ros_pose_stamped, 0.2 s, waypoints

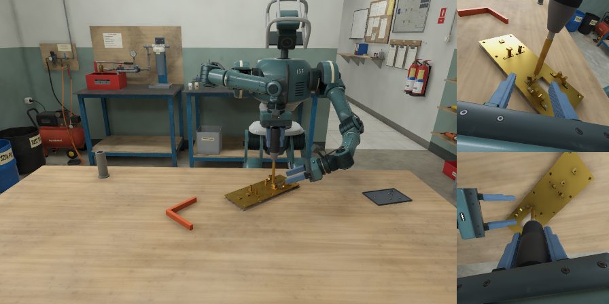R 512 -102 961, 2 2 -100, 5 -100 -2, 37. L 536 -42 833, -18 -88 -44, -98 20 0, 56. Base. Camera 1585 -283 1347, -93 1 -37, 0 100 0
right_pose: {position: {x: 0.5122, y: -0.1018, z: 0.9606}, orientation: {x: -1.000, y: -0.026, z: -0.012, w: 0.008}}
right_gripper: {position: 0.0372}
left_pose: {position: {x: 0.5358, y: -0.0422, z: 0.8328}, orientation: {x: 0.536, y: -0.657, z: 0.334, w: 0.413}}
left_gripper: {position: 0.0560}
base: {forward: 0.0000, left: 0.0000, turn_left: 0.000}

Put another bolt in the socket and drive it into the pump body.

right_pose: {position: {x: 0.5132, y: -0.1006, z: 0.9572}, orientation: {x: -1.000, y: -0.025, z: -0.012, w: 0.008}}
right_gripper: {position: 0.0272}
left_pose: {position: {x: 0.5352, y: -0.0412, z: 0.8332}, orientation: {x: 0.535, y: -0.657, z: 0.334, w: 0.413}}
base: {forward: 0.0000, left: 0.0003, turn_left: 0.000}
